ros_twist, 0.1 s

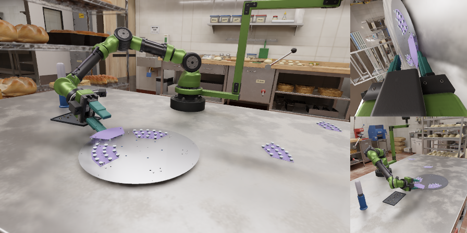R 466 -107 42, 21 90 -37, -8 -36 -93, 47. Camera 933 319 263, -88 -36 -30, -39 92 5

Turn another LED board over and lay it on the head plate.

twist: {linear: {x: 0.002, y: 0.001, z: 0.003}, angular: {x: 0.00, y: 0.00, z: 0.00}}
gripper: {position: 0.044}
